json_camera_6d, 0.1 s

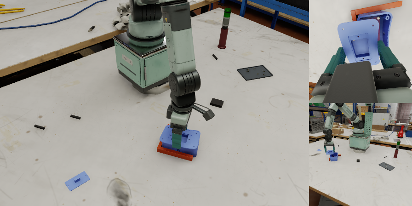R 86 109 976, 0 76 65, 31 -61 73, 81. Camera 816, 0 -76 -65
{"arm": {"position": [0.086, 0.109, 0.976], "rotation": [-0.950, -0.200, 0.238, 0.311, -0.614, 0.726], "gripper": 0.081}}

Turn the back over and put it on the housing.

{"arm": {"position": [0.096, 0.101, 1.005], "rotation": [-0.951, -0.200, 0.238, 0.311, -0.614, 0.726], "gripper": 0.071}}
